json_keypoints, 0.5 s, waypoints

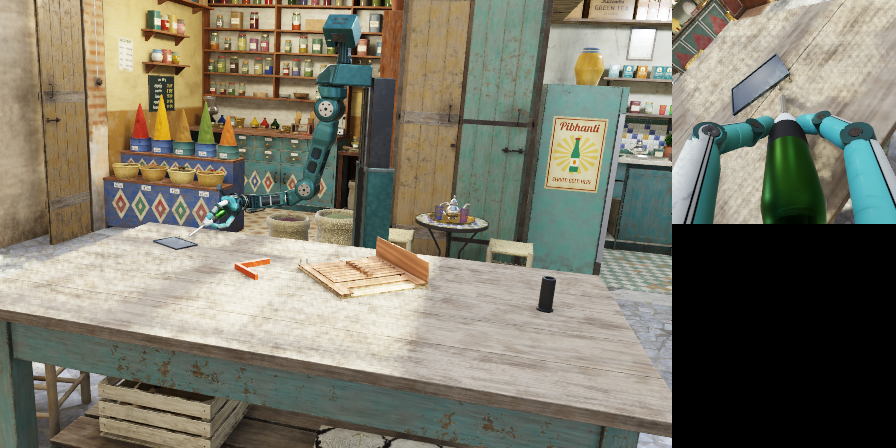R 548 24 54, 72 55 -43, -4 -58 -81, 24, tips 0 -19 151, 18 11 151, -18 10 151. Base. Camera 468 2332 605, -18 -96 -23, -98 17 5
{"arm": {"points": [461.3, -41.2, 105.5, 548.7, 36.9, 71.9, 546.8, 11.6, 36.4], "thumb": [0.0, -18.8, 150.7], "index": [18.4, 10.6, 150.9], "middle": [-17.6, 10.2, 150.6]}, "base": [0.0, 0.0, 0.000]}

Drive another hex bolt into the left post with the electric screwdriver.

{"arm": {"points": [470.3, -33.5, 105.6, 557.4, 40.3, 66.0, 556.2, 23.6, 42.6], "thumb": [1.0, 2.9, 138.9], "index": [-20.6, -2.4, 123.9], "middle": [19.4, -1.8, 125.6]}}
